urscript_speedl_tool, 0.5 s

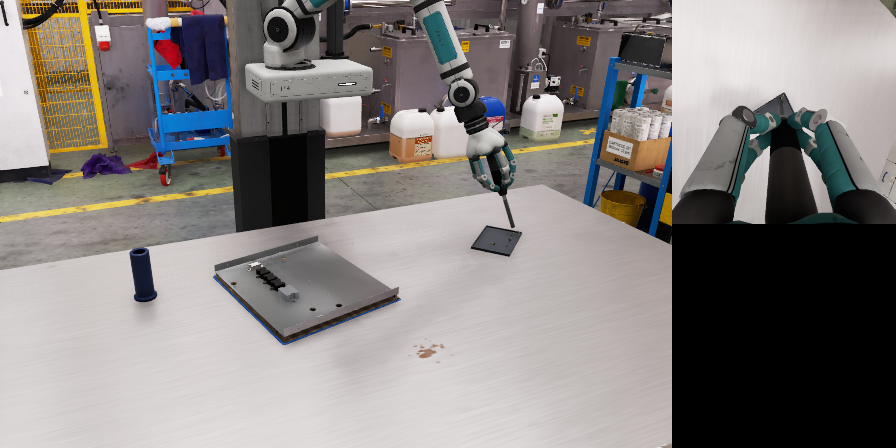R 425 518 1433, 41 89 -21, -31 -9 -95, 22, tips 0 -20 146, 19 -5 146, 11 15 147, -11 15 146, -19 -5 146. Base. Camera 650, 0 40 91, 100 0 0

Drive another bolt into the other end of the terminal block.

speedl(in_tool([-0.114, 0.028, 0.001, 0.25, 0.78, 0.42]), a=5)
rq_move(213)
set_thumb([0.000, 0.000, 0.000])
set_index([0.000, 0.000, 0.000])
set_middle([0.000, 0.000, 0.000])
set_ring([0.000, 0.000, 0.000])
set_little([0.000, 0.000, 0.000])
set_base([0.000, 0.000, 0.000])
